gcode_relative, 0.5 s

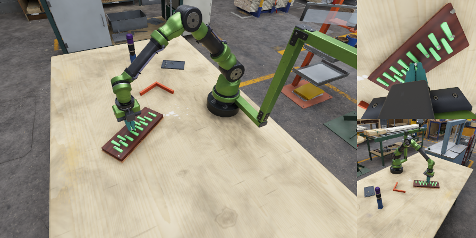R 475 2 819, 1 -6 -100, 100 9 1, 6. Camera 520 583 1430, -29 -63 -72, -91 41 1

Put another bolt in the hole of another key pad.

G91 G1 X0.5 Y-1.2 Z-5.1 A-0.2 B0.4 C0.0 S0.1
